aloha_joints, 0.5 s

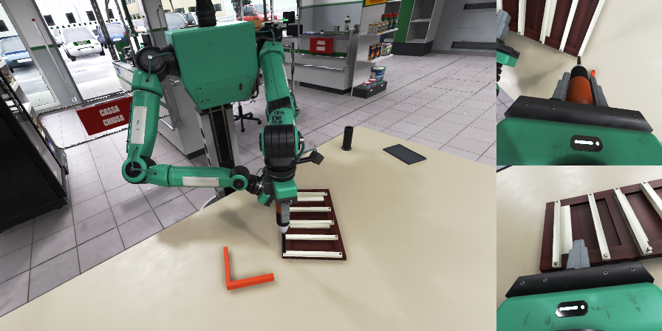R joints 31 26 -70 96 -148 27 6, 533 67 22, 43 73 -53, 87 -50 0, 0. L joints 59 -18 -24 46 12 -105 103, 717 -64 186, 1 0 -100, 95 -30 1, 36. Torso joints 694. Base. Camera 1122 -288 643, -79 28 -55, 40 91 -11
[1.028, -0.315, -0.424, 0.807, 0.210, -1.833, 1.801, 0.32, 0.538, 0.450, -1.217, 1.678, -2.581, 0.471, 0.112, 0.00, 0.694, 0.000, 0.000, 0.000]

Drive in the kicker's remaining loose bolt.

[1.029, -0.315, -0.423, 0.794, 0.212, -1.825, 1.798, 0.24, 0.537, 0.452, -1.234, 1.654, -2.573, 0.496, 0.110, 0.00, 0.692, 0.000, 0.000, 0.000]
